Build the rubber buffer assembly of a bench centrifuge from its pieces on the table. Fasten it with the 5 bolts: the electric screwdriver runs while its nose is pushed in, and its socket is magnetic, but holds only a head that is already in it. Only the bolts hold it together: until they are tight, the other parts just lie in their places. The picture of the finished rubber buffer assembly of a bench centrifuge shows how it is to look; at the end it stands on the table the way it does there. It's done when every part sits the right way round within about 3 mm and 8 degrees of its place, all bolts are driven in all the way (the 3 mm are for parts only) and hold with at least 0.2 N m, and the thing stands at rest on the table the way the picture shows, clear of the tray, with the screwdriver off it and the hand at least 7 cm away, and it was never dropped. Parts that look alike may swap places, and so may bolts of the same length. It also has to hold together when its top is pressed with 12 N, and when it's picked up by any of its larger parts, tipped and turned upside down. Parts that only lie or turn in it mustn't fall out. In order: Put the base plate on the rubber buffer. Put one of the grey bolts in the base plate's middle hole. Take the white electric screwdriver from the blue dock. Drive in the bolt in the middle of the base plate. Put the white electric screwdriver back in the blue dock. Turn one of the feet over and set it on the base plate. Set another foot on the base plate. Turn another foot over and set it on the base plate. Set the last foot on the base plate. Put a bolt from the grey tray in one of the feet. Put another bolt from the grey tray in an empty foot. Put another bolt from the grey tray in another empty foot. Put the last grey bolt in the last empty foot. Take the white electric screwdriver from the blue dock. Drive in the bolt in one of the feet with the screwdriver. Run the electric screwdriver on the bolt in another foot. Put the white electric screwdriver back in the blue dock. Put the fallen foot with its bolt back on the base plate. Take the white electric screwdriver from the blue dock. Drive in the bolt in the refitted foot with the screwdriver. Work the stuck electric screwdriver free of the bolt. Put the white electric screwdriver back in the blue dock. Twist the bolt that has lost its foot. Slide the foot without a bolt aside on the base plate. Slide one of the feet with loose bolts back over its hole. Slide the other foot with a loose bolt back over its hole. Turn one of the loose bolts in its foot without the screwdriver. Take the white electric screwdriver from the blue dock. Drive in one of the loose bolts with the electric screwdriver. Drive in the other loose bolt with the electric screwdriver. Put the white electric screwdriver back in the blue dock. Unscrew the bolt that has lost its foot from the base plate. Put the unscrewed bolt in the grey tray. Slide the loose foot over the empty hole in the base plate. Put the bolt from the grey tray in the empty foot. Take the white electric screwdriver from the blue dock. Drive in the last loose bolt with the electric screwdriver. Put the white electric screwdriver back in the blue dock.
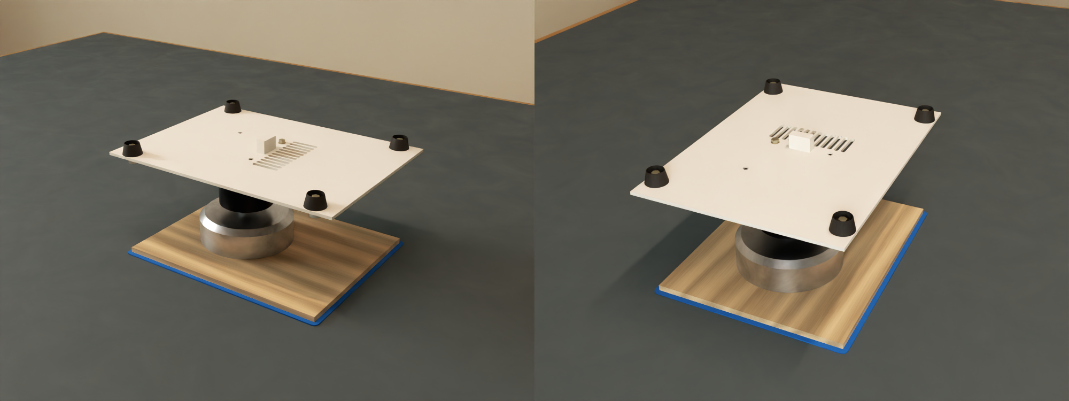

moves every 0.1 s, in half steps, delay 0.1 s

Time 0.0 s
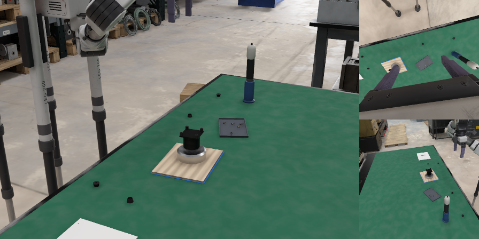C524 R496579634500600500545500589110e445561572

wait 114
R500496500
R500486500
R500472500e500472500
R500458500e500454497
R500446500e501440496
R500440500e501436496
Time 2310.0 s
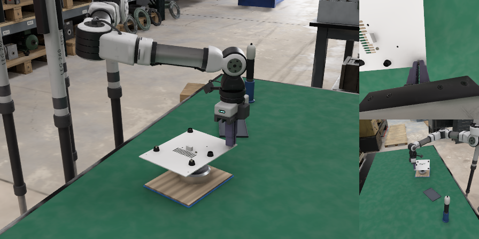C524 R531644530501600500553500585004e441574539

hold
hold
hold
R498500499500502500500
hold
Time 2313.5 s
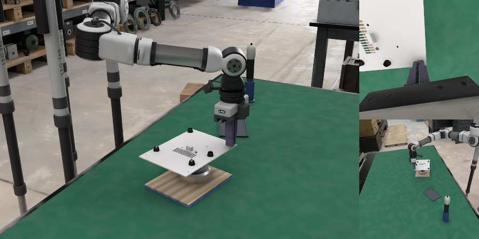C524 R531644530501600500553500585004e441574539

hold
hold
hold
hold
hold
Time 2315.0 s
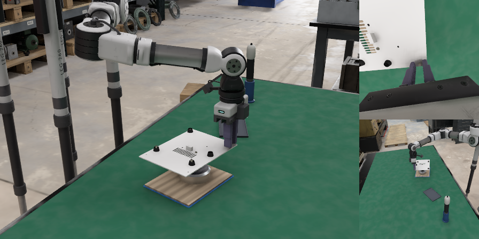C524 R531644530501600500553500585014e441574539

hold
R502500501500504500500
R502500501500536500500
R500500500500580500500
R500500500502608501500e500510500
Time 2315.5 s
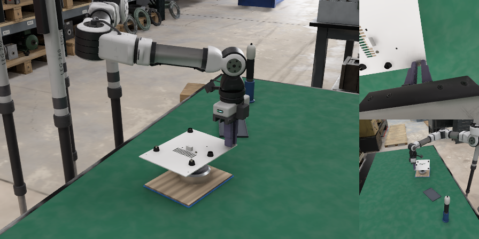C524 R531644530501600500572500569011e441574539

R500500500502616501500
R502500501502616501500
R503496500500616500500
R500500500501618498500e499510502
R498502499501618498500
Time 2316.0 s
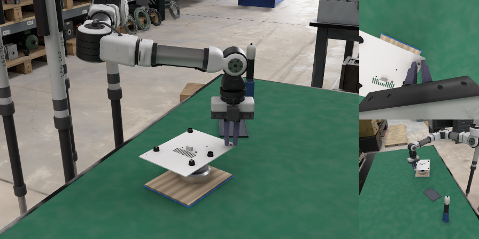C524 R532644530500600500597500476011e442576539

R498502499500618500500
R498502499500616500500
R500500500500616500500
R499500502500616500500
R499500502502616501500e500514500
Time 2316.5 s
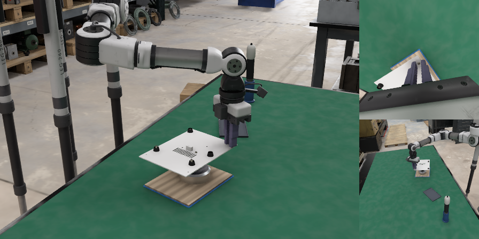C524 R531644530500600500532500405011e441577539

R502500501501616498500
R502500501501618498500
R500498500500618500500
R499502502502616501500
R499502502502616501500e500516503
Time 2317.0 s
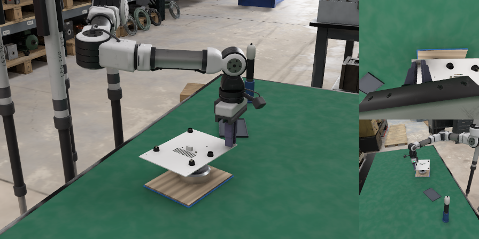C524 R531644530501600500437501423011e441580539

R500500500500616500500
R500498500500618500500
R500500500500616500500
R503500500500616500500
R503500500500616500500
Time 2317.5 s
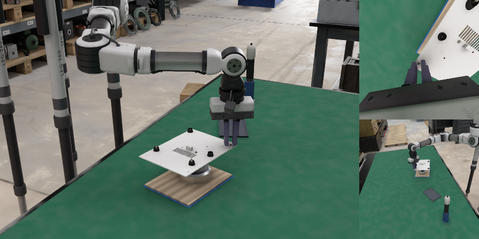C524 R531644530501600500401501512011e441583540

R502500501501618498500e500520503
R500502500501618498500
R500502500503614500500
R500500500502580501500
R500500500500538500488
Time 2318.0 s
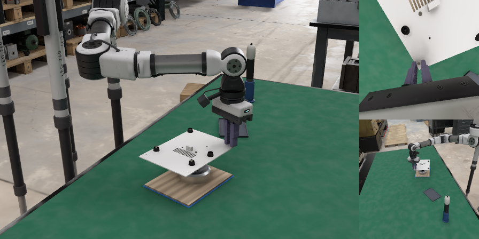C524 R531644530501600500450501587011e441587540

R500500500
R500500500500500500500
hold
hold
hold
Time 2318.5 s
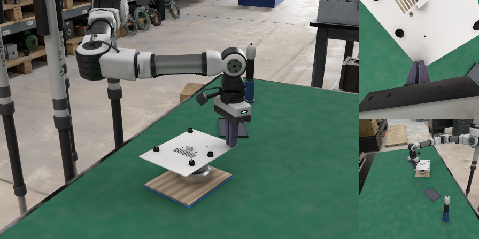C524 R531644530501600500454501589005e441587540

R499500502500496500500
R500500500500464500500
R498500499500422500500
R498500499499394502500
R500500500499388502500
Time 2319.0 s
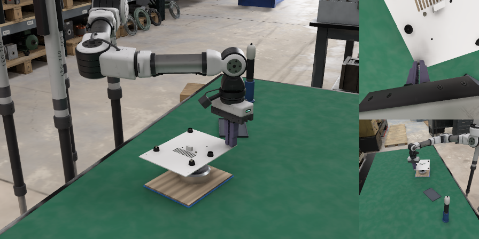C524 R531645530501600500421501561005e441585540

R500500500499386502500
R500500500500386500500
R501500498498386499500e498494499
R501500498498386499500
R501500498498386499500
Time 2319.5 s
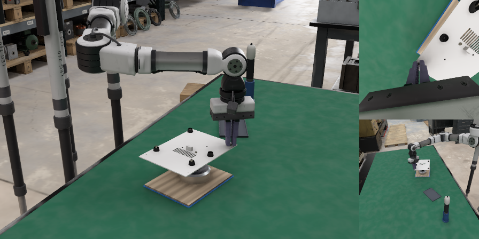C524 R531645530501600501405501468005e441582540

R501500498498386499500
R500500500498386499500
R500500500498386499500
R501500498498386499500
R501500498498386499500
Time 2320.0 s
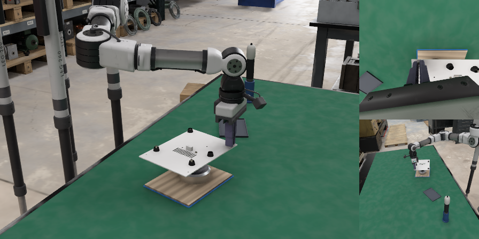C524 R531645530500600501474501404005e441579539

R501498498500386500500e500496500
R501498498500386500500
R502498501500386500500
R500500500498384499500
R500498500498384499500
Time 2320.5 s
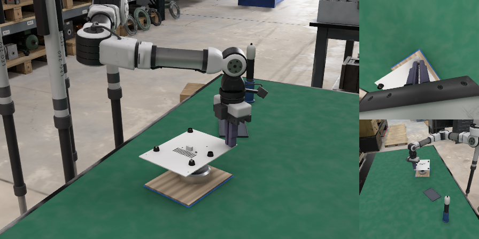C524 R531644530501600500566500425005e441577539

R499498502500386500500
R499498502499386502500
R499500502499386502500
R499500502499386502500e500500500
R499500502500390500500
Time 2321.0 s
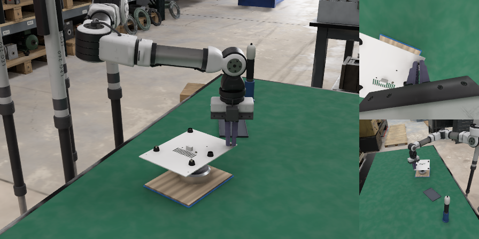C524 R531644530501600500599499513005e441575539

R498500499500422500500
R498500499500462500500
hold
hold
hold
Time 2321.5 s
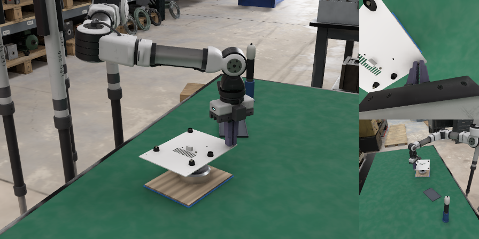C524 R531644530501600500588499547004e441575539

hold
hold
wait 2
R498500499500502500514
R498500499500502500509
hold
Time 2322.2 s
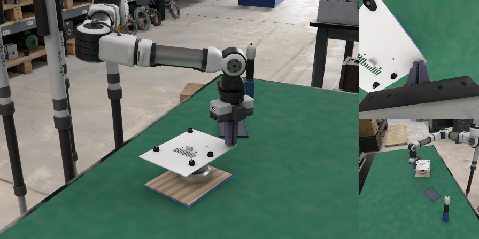C524 R531644530501600500588499547004e441575539

hold
hold
hold
hold
hold
hold
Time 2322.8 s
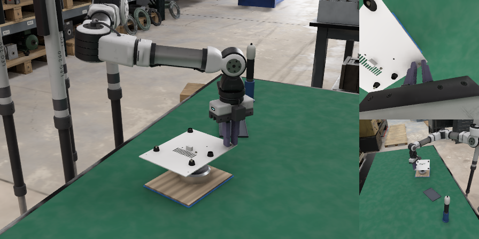C524 R531644530501600500589499546013e441575539

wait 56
R500500500500516500500
R500500500500556500500
R500500500502592501500
R500500500502610501500
R501500498500612500500
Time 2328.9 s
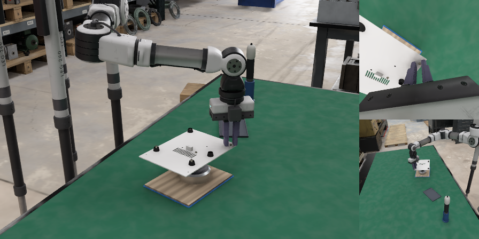C524 R531644530500600500600500496013e441575539

R501500498500612500500e499510502
R500500500501612498500
R500500500501612498500
R500500500500612500500
R502498501502612501500
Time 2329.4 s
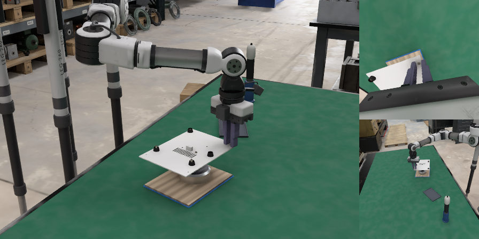C524 R531644530501600500553500415013e441577539

R500500500502614501500
R500500500500614500500e499514502
R502500501500612500500
R502500501501612498500
R500500500500612500500
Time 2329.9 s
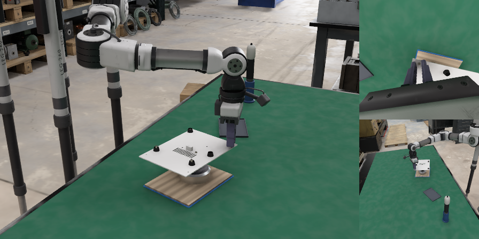C524 R531644530501600501460501408013e441580539

R500500500500612500500
R502500501502612501500
R500500500501614498500
R500500500500614500500
R498500499500612500500e499518502
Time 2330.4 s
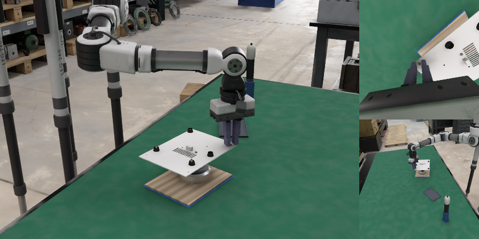C524 R531644530501600500402501482013e441582540

R500500500502596501500
R499502502502556501500
R500500500500520500500
R500500500
R500500500
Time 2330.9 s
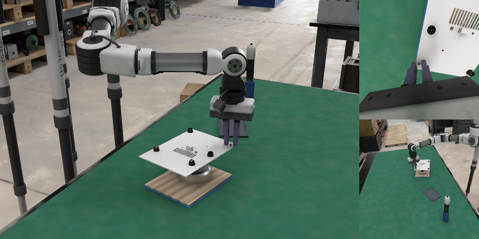C524 R531644530501600500403501526013e441584540

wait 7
R500500500500500500487
hold
hold
hold
hold
hold
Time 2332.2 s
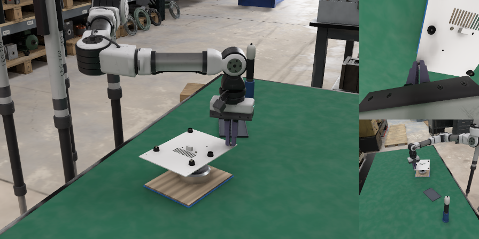C524 R531644530501600500403501526004e441584540

hold
hold
hold
hold
hold
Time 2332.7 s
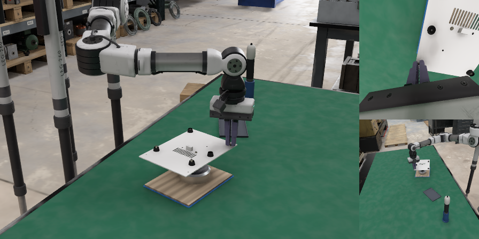C524 R531644530501600500403501526004e441584540

hold
hold
hold
R500500500500498500500
R500500500500490500500
